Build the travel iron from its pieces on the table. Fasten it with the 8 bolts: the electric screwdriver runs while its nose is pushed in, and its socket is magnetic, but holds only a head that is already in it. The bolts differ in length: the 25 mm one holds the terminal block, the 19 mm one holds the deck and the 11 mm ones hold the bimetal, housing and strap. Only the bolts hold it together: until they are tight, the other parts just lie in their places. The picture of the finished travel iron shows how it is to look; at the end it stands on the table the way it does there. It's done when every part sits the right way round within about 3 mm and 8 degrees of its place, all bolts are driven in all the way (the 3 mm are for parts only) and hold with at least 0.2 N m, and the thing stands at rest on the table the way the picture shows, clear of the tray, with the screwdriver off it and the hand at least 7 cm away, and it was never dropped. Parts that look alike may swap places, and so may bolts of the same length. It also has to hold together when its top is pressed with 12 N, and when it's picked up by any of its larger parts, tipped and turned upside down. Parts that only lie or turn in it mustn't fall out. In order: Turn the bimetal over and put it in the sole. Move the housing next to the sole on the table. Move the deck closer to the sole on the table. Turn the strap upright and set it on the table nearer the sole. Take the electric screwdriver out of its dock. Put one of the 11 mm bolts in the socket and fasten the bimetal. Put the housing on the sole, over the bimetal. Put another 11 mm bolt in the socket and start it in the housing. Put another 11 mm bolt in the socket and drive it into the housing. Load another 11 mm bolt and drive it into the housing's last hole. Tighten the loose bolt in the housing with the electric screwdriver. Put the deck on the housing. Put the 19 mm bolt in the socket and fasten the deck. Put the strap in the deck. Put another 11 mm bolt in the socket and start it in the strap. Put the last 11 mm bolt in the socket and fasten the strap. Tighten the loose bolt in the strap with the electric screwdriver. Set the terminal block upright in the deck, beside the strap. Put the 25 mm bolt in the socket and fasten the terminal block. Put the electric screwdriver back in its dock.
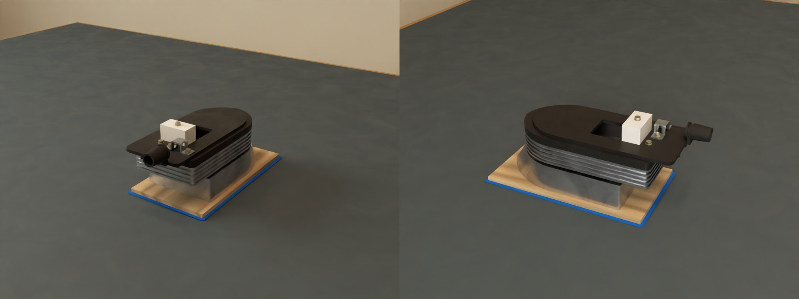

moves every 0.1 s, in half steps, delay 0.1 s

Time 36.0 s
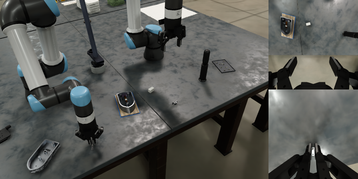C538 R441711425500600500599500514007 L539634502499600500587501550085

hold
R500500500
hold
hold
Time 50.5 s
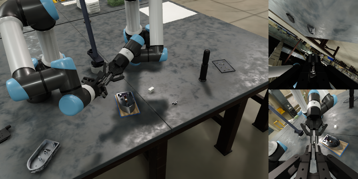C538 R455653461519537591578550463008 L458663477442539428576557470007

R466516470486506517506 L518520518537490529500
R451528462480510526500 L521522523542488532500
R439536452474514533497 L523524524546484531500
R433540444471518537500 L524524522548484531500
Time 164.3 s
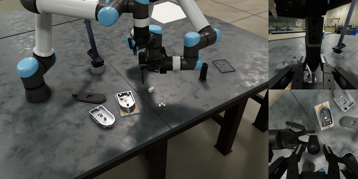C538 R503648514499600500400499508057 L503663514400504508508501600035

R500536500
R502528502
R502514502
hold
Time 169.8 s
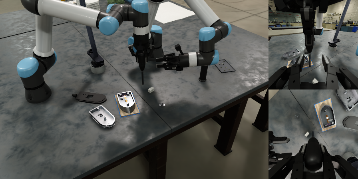C538 R503657514500600500400500508035 L530664519402516507507498600050

R501480496500510500500 L592520547503500468500
R504462493500518500500 L588520544501500467496
R505446487500526500500 L586522548501500467500
R506436483500532500500 L587522550503500468496
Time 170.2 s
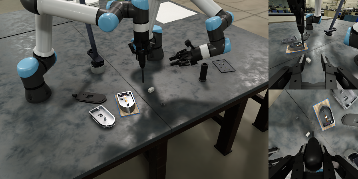C538 R504651513500600500402500518035 L547668528407535506505496600044

R506430481500536502500 L588520548503500468500
R507426479500538502500 L594518548504500466497
R504432480500534500500 L588516548503498468500
R503442484500528500500 L585516550501498467496
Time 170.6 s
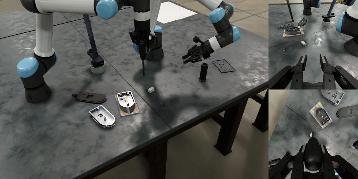C538 R505636509499600499410500544035 L567672539417556506502493600037

R503454488500522500500 L587516552501498467500
R502468492500516500500 L589516553501498467496
R503484497 L589518551501498467500
R502494498 L591522549502498466497
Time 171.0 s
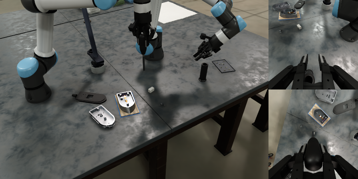C538 R505627507500600500418500557035 L586675550432573504498492600030

L592524545504498466500
L592522545501496467496
L592520547501496467500
L590518547501496467496
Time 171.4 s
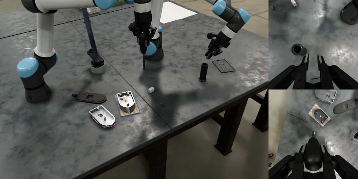C538 R506627507500600500418500557035 L607680561450587503493493599024

L590518549499496467500
L588516548499496467497
L587516550499496467500
L589516551499496467496
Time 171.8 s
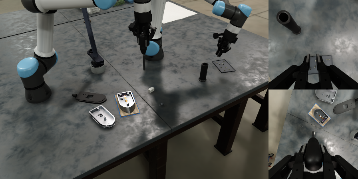C538 R506627507500600500418500557035 L626684572471596501488495599017

L588516546499496467500
L583518541499496469500
L568526534500496473500
L552536526500498480500
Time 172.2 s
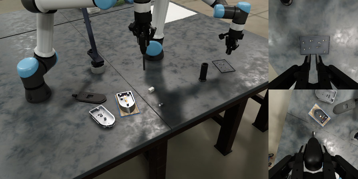C538 R506627507500600500418500557035 L645688582492600499484499599014

L528540514501498488500
L509538504499500494503
L502522498
L500508498500500500494
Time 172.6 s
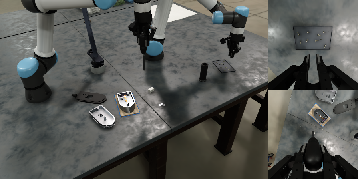C538 R506627507500600499418500557035 L650696584499600499483501599017

hold
hold
hold
hold
hold
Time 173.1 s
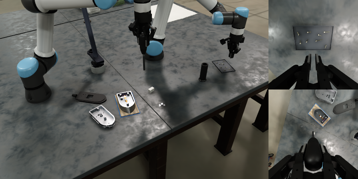C538 R506627507500600499418500557035 L650696584499600499483501599012

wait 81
L496500501500492500500
L492500500500480500500
L490502498500468500500
L487504495500460500500
L485502495500452500500
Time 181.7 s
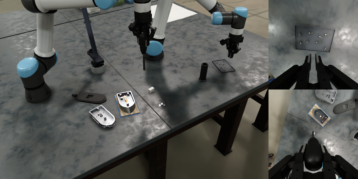C538 R506627507500600499418500557035 L649696584499600499469501595012

L482500496500446500500
L482500496500444500500
L482500496500444500500
L483502494500444500500
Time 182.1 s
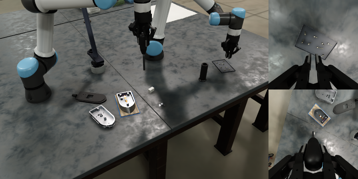C538 R506627507500600499418500557035 L645696583500600499435501576012

L483502494500444500500
L481500494500444500500
L481500494500442500488
L481500494500442500500
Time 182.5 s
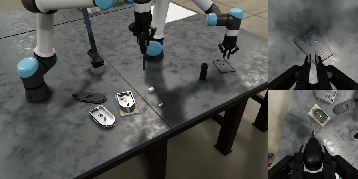C538 R506627507500600499418500557035 L641697582500600499409500542012

L480500496500444500500
L480500496500446500500
L482502496500446500508
L487514495500454500500
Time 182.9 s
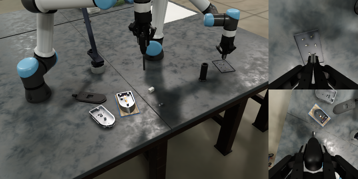C538 R506627507500600499418500557035 L636697581500600499400500500000

L489532495500466502500
L492540498500482502500
L498538502500494500500
L500526502
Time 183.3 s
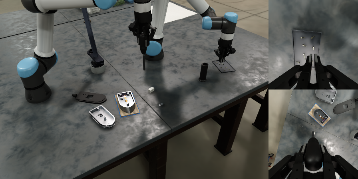C538 R506627507500600499418500557035 L634702580500600499404500473006

hold
hold
hold
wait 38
L500504500500498500500
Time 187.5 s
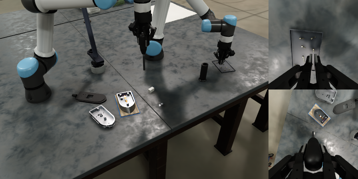C538 R506627507500600499418500557035 L634706580500600499404500473006

L500514500500496500500
L498520502500494500500
L498518502
L500512500500498498500
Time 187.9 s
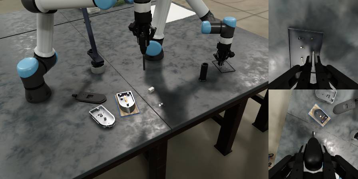C538 R506627507500600499418500557035 L634709580500600499405500470006

L498512500
L498510498
L501504496
L503500497
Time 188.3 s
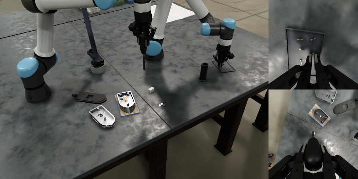C538 R506627507500600499418500557035 L634711580500600500405500470006

L501498494
L501500494
L500502498
L500504500
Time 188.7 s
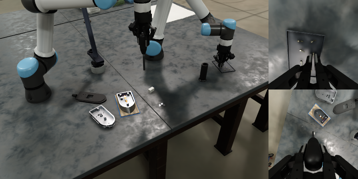C538 R506627507500600499418500557035 L634711579501600500405500470006

hold
hold
L500502500500500500495
hold
hold
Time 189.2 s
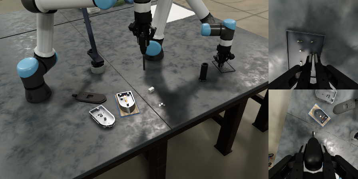C538 R506627507500600499418500557035 L634711579501600500405500470002

hold
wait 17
L500500500
L500484500
L502464502
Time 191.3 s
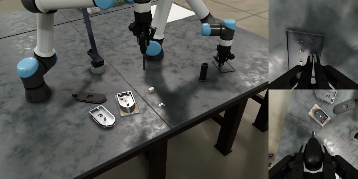C538 R506627507500600499418500557035 L634711579500600500405500470002

L498442500500502502500
L491430496501504504500
L478420487500510508500
L464416476501518515500
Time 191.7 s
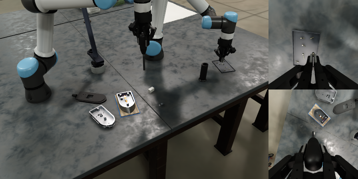C538 R506627507500600499418500557035 L632695578498600500404498473002

L452416469500524518500
L444420465499528522500
L435434459496532526500
L426454455496534528500
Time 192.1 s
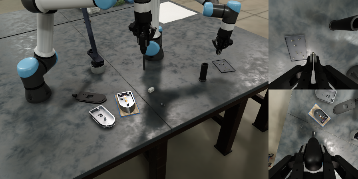C538 R506627507500600499418500557035 L622680571486599501401487490002

L419472449493538531500
L415484442491540533500
L410494443488540534500
L411500447486540536500
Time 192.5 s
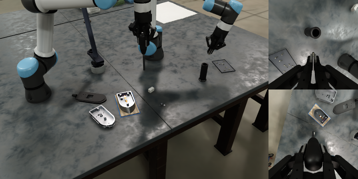C538 R506627507500600499418500557035 L604674560466594503408467519002

L410500445482540537500
L414498444480536534500
L414500446480534534500
L411500449478534536500
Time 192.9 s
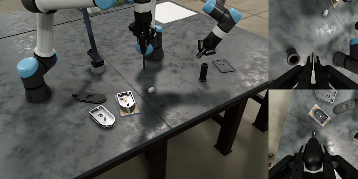C538 R506627507500600499418500557035 L585674548445583504429450549002

L411498447474534535500
L413494448472532535500
L411494447472528535500
L410496445469526536500
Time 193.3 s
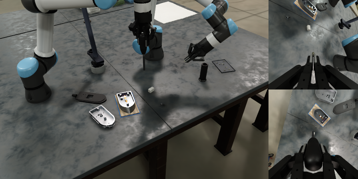C538 R506627507500600499418500557035 L566673537427569506457448574002

L408496445467524536500
L408496445465524535500
L412500444465520535500
L413506442463518537500
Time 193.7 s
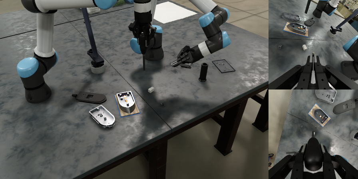C538 R506627507500600499418500557035 L546672525414550508485461591002

L414520444463516537500
L419536449466512533500
R500510500 L426550457469510530500
R500524500 L433556462470506526500
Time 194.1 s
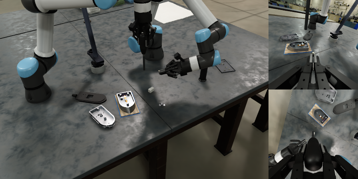C538 R506627507500600499418500557035 L527678513405529508504484599002

R500534500 L435548471477504520500
R500534500 L438532482485502513500
R500532500 L448516493
R500532500 L461506500498498502500
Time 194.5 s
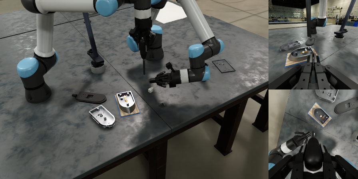C538 R506635507499600500418500557035 L514687508402518509509500600002

R500530500 L477500501
R500526500
R498514502
hold
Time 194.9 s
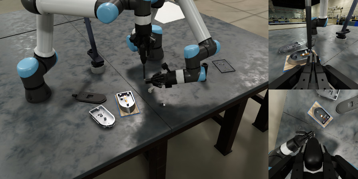C538 R506642507500600500418500557035 L510687508402518508508500600002

R500498500
hold
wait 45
R501502504
R505510513
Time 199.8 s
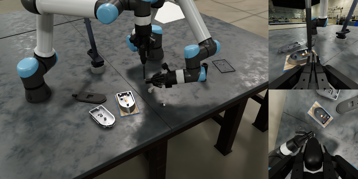C538 R506642507500600499418500557035 L510687508402518508508500600002

R507514514
R505510507
R502504502
R502502502
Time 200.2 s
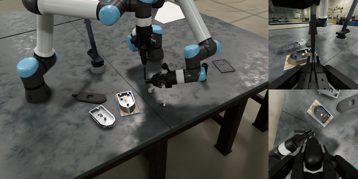C538 R506644509499600499418500557035 L510687508402518508508500600002

R499502504
R498502502
R496502499
R497502495
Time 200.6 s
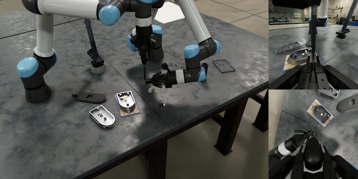C538 R506644509500600499418500557035 L510687508402518508508500600002

R497502495
R499502496
R503502497
R505502497
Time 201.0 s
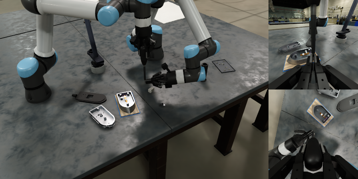C538 R506644509500600500418500557035 L509687508402518508508500600002

R504502499498496502500
R504502501498486500500
R502502502498470500500
R499500504498450500500
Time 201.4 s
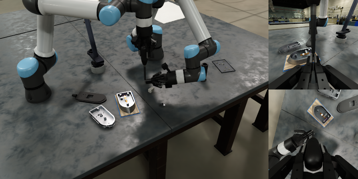C538 R507644508499600500415499553035 L510687508402518508508500600002

R497500503500440500500
R498500500500436500500
R498500498500436500500
R498500498500438500500
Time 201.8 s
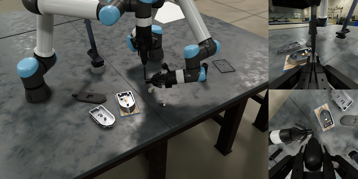C538 R506644509499600499401499513035 L510687508402518508508500600002

R500500498500438500500
R500500498500436500500
R500500500500436500500
R500500500500436500500
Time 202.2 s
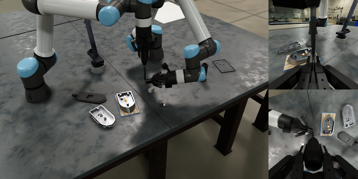C538 R506645508500600500408499460035 L510687508402518508508500600002

R500500498500440500500
R500500498500446500500
R500502498500468500500
R500502500500500500500
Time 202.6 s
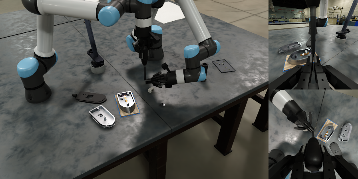C538 R506645508499600500431499428035 L510687508402518508508500600002

R500502500500514500500
R498500500
hold
hold
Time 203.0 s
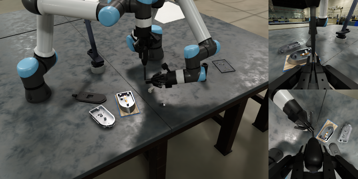C538 R506645508500600500430500429035 L510687508402518508508500600002

R500500500
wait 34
L500500500500500500514
L500500500500500500510
hold
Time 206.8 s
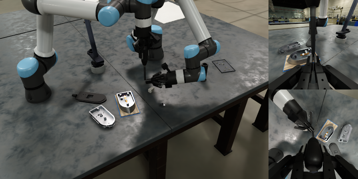C538 R506645508500600500430500429035 L510687508402518508508500600003

hold
hold
hold
R500492500 L508498500
R498478500 L527496498
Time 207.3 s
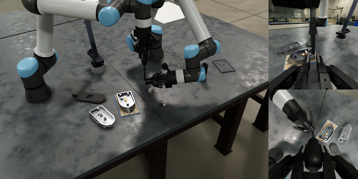C538 R506645508499600500430499429035 L510687508402518508508500600016

R490474498 L548494496
R475486494 L560490497499500494500
R456506488 L562488499498500481500
R440520483 L551488501496500464500
